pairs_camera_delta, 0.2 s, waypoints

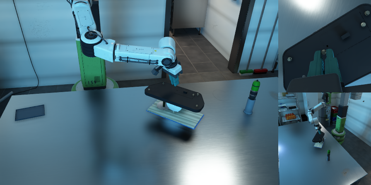R 182 -52 1277, 26 66 70, 60 46 -66, 8. Base. Camera 844, 0 -84 -55

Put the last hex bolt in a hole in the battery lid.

position x=+7 y=+10 z=+7 rotation rx=-0.4 ry=+0.1 rz=-0.3 grip=-2 | base forward=+0 left=+0 turn_left=+0.0
